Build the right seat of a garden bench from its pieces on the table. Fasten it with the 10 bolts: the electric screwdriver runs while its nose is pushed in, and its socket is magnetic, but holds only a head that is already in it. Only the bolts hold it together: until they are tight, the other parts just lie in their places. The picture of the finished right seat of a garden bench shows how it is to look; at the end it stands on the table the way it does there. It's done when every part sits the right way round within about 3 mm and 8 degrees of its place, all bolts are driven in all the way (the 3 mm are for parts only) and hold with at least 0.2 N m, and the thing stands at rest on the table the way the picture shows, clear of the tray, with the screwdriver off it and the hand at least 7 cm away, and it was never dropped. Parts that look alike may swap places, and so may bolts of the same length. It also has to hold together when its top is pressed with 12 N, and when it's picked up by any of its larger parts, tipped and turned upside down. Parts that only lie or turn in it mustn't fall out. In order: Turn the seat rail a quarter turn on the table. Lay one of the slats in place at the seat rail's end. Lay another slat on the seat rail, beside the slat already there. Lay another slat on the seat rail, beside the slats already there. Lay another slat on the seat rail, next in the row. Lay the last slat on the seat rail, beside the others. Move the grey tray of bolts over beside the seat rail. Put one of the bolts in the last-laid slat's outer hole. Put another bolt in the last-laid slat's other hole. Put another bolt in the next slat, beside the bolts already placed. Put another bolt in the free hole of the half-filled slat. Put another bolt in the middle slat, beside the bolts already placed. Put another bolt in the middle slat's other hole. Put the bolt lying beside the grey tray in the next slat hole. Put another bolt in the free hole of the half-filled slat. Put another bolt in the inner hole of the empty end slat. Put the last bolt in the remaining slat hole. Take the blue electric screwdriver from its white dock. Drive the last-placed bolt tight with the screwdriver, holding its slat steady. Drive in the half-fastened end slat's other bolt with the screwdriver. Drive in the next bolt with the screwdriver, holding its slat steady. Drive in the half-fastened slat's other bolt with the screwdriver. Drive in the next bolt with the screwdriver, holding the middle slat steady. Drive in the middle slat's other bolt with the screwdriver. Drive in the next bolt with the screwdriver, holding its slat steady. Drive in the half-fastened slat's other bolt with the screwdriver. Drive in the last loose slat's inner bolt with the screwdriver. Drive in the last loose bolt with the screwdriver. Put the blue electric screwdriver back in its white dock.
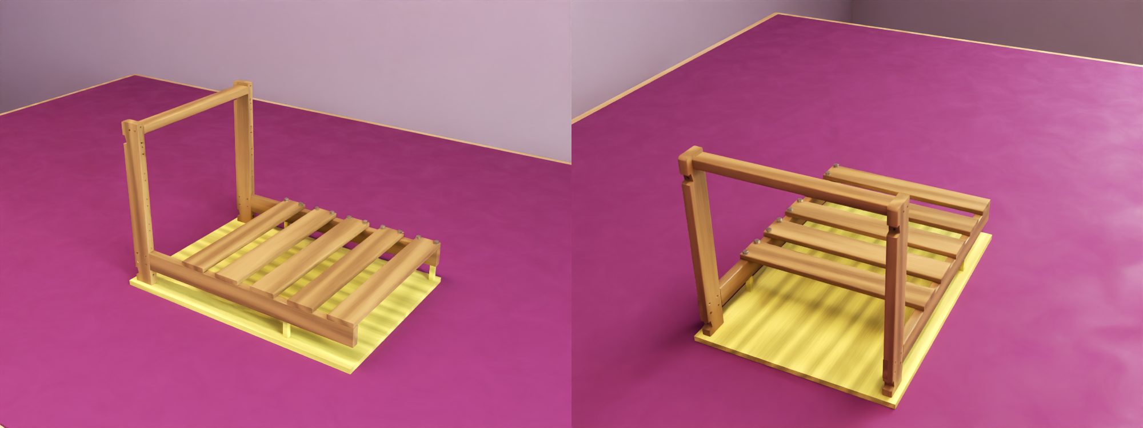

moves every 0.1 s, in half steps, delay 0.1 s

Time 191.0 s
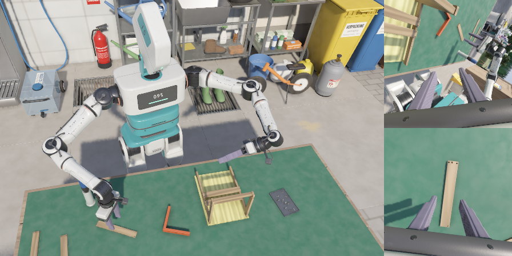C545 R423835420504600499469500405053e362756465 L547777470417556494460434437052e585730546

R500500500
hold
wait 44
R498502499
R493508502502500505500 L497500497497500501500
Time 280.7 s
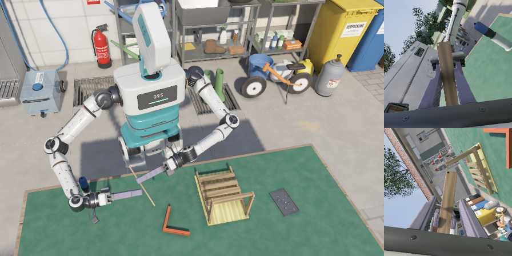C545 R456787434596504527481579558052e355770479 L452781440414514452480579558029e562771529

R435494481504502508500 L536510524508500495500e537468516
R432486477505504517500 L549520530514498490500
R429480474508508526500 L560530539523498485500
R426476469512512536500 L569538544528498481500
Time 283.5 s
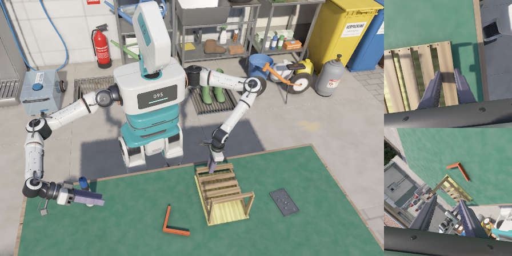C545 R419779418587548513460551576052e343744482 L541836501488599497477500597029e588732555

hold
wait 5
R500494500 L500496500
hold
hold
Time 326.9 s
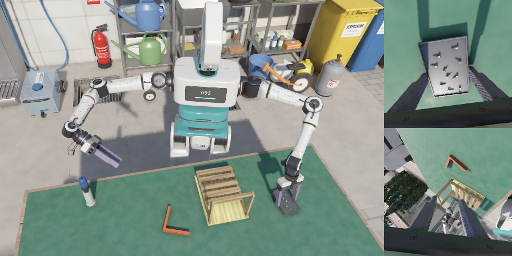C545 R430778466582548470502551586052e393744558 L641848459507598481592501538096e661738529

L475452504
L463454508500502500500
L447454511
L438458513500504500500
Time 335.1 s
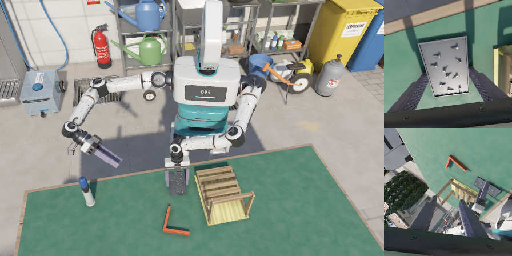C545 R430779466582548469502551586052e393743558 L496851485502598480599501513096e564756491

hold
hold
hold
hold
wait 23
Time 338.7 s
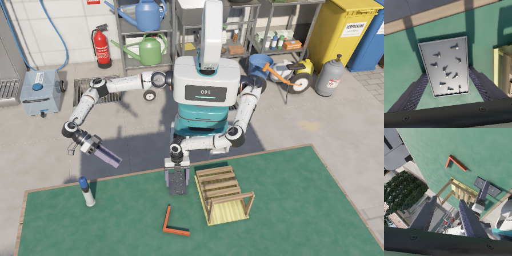C545 R430779466582548469502551586052e393743558 L496851485502598480599501513096e563756491

hold
hold
hold
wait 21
R502500501 L500504500500500500520
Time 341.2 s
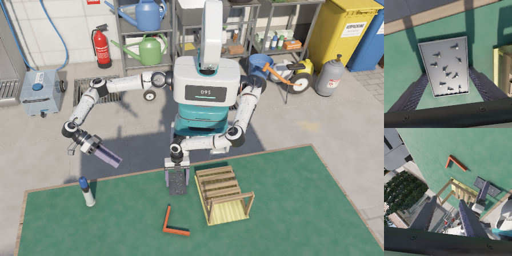C545 R430779466582548469502551586052e393743558 L496851485502598480599501513096e563756491

R508506503501500503500
R518516504505498504460
R531532507508496507500
R545546510511496510500
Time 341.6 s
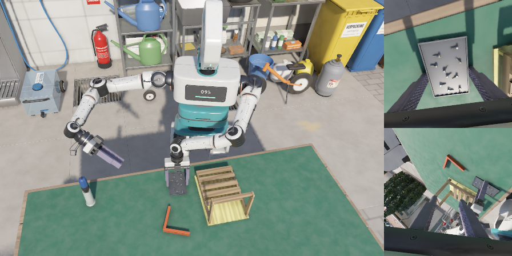C545 R433781466581551472500549587052e393743558 L496851485501598480599501513104e563756491

R561556514514496514500
R571560515515496518500 L504502499
R577562515515496518500 L502496501
R577562515517496519500 L502488501
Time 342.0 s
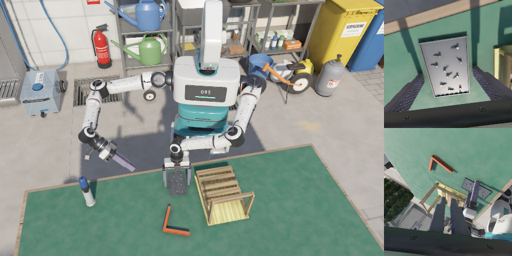C545 R447794469575563480491539592012e393745557 L496852485502598480599501513116e563756491

R573562516517494519500 L500472500
R570564517515494518500 L503460499500498500500
R572564518515496516500 L511450493499490502500
R573562516517496519500 L523444489499480504500
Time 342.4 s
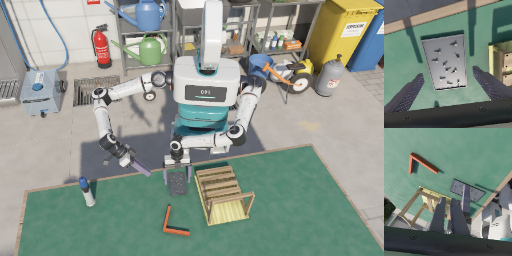C545 R464808473566574492483526595012e396752550 L496844485502598480599501515116e564753490

R574562514517496519500 L540438483499470508500
R574564514515496518500 L558434474498462512500
R572564513515496518500 L571432468497456514500
R568560512514498520500 L576434466499452515500
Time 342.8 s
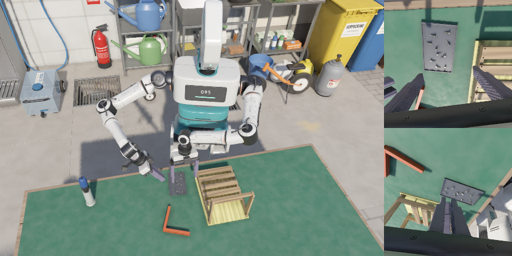C545 R481822476555583504477511597012e403762539 L507830480499598478592509539116e576745485

R560560511511498517500 L580438467501450515500
R547556511509498512500 L580440472501450515500
R529550508505498508500 L578440473499450515500
R515542505 L577440470499450515500
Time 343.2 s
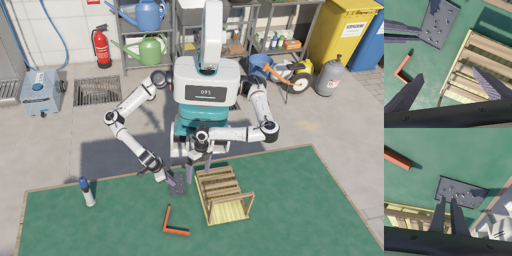C545 R493835478546588512475500597012e413770528 L525816473496597477568520570116e598739484

R507530505502500501500 L574444472502450513500
R503520503 L573452474503452514500
L575458470503452516500
R500502500 L576458468501450515500
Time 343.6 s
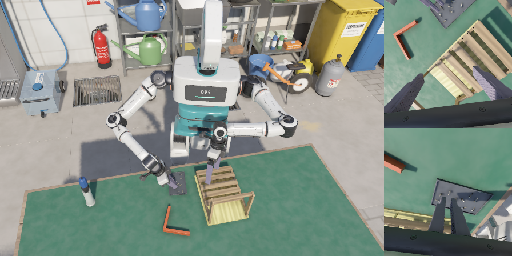C545 R495842479545589513475498597012e416773527 L542804467493597476534525591116e618734488

L576460468501452515500
L576462466503452516500
L576466468502452518500
L575468470502452518500e558490546
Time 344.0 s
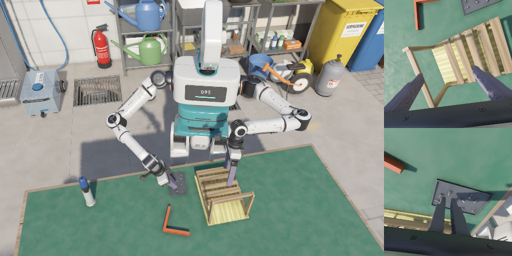C545 R494842479545589513475498597012e416774527 L559795460490596474494526596116e635732497

L573468469505452517500
L569468468505452517500
L562474471503458514500
L553478477502466511500
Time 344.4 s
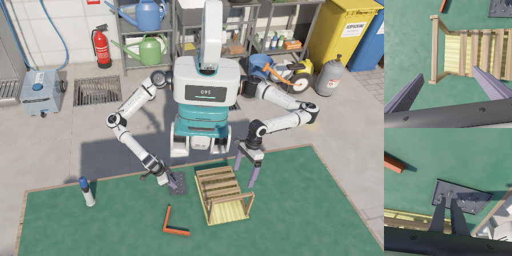C545 R495842479545589513475499597012e416774527 L575788453487595472456520588116e647731508

L540486485501476509500
L527494491501484504500
L512498496
hold
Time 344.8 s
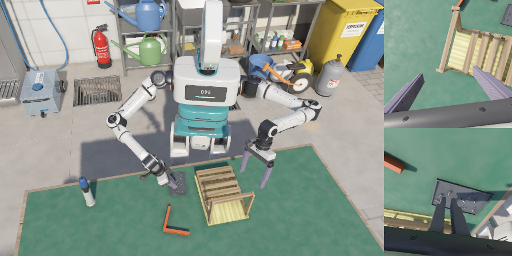C545 R495842479545589513475499597012e416774527 L583785450486595471441516579116e651731513

L500500500500500500500
hold
hold
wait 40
R500502500501500498500
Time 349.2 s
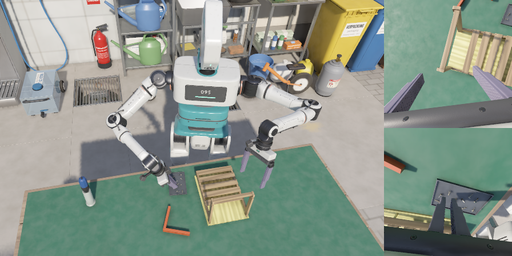C545 R495842479545589513475499597012e416774527 L583785450486595471441516579116e651731513

R500504500501500492500
R500508500504500482500
R499514502508502473500
R499518504508502467500
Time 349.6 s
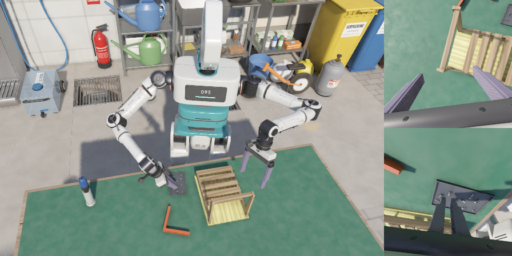C545 R494843479553584515475498597012e415774528 L583785450486595471441516579116e651731513

R499518502507502469500
R500514500507502475500
R502512501
R500510500501500496500
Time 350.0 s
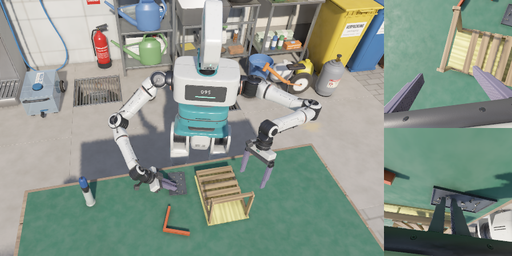C545 R494846479569570519476498597012e417779532 L583785450486595471441516579116e651731513

hold
R500504500
hold
R500504500500500500488
hold
R499504502
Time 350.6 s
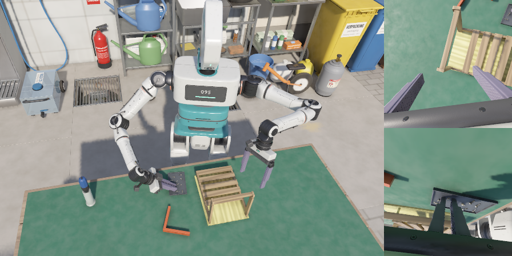C545 R494847479570568519476498597012e417780532 L583785450486595471441516579116e651731513

R499504502499500502500
hold
hold
R499502502
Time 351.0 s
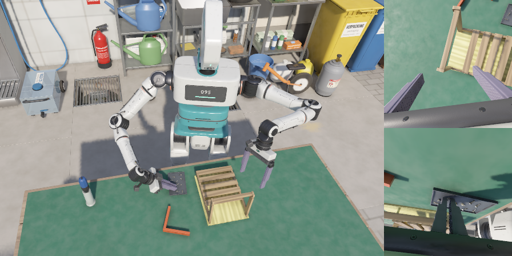C545 R494847479570569519476498597006e417780532 L583785450486595471441516579116e651731513

R499496502
R499488504
R499476502
R504468501494496498500
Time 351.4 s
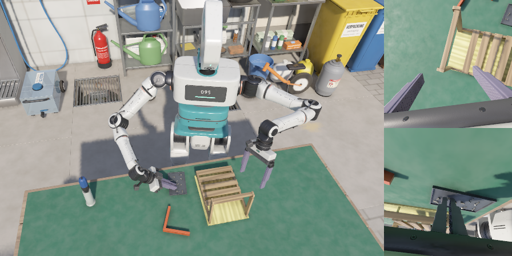C545 R494845480570569519476498597006e416779532 L583785450486595471441516579116e651731513

R509466503486488497500
R512466507478478496500
R516466510466466494500
R519468511456458492500
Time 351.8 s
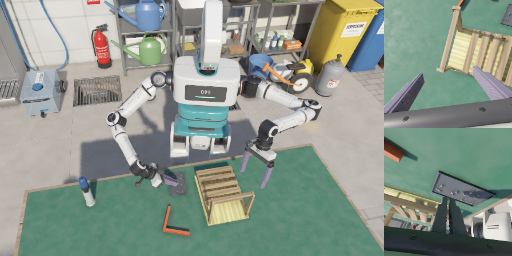C545 R496838481569570518464512592006e414777533 L583785450486595471441516579116e651731513

R522472516450454492500
R525474520448450492500
R525476520447448493500
R525478518449448494500
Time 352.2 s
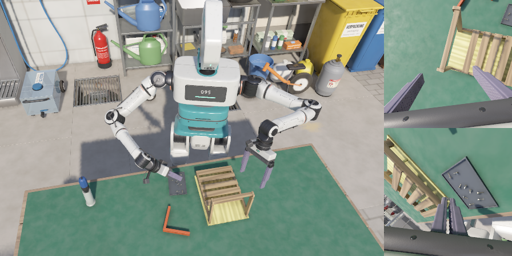C545 R501832486567573515436546561006e412775535 L583785450486595471441516579116e651731513

R524480517449448494500
R523482519449448494500
R525484520451446495500
R527486518450446497500
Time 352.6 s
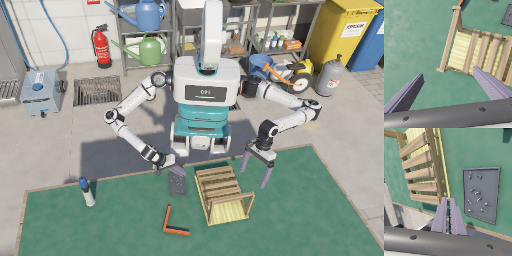C545 R505828490564576512423563509006e411775536 L583785450486595471441516579116e651731513

R527490518450446497500
R525492518450446497500
R524492517450444497500
R523494519451444499500
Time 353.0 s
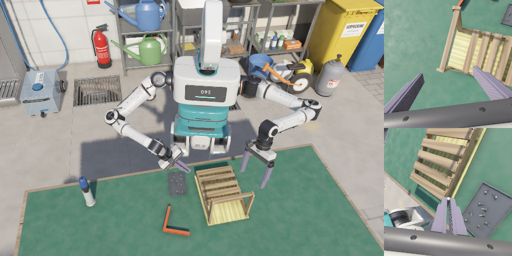C545 R511826493561579508433557453006e412775535 L583785450486595471441516579116e651731513

R525496520453444500500
R525498520453444500500
R525502520453444500500
R524502517455446501500
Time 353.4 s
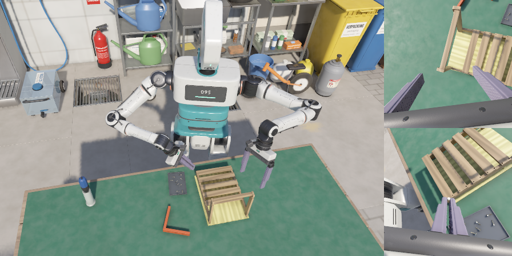C545 R516826497558581505464531412006e413776533 L583785450486595471441516579116e651731513

R522506515461452501500
R517514512470460502500
R512520509478472501500
R507524505487484500500
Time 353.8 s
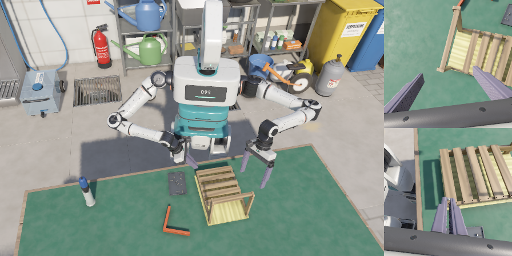C545 R520828500556583502496505400006e416777531 L583785450486595471441516579116e651731513

R503526503496494501500
R501524503
R501518503
R500510500
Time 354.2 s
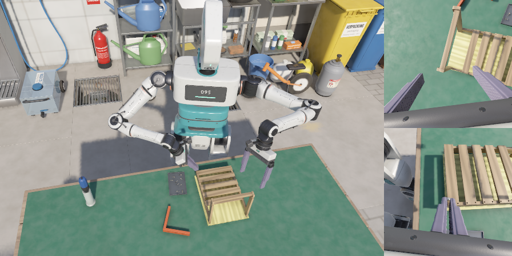C545 R521834500556583502501501400006e416779532 L583785450486595471441516579116e651731513

R500504500
hold
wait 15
R499500497
R496500494
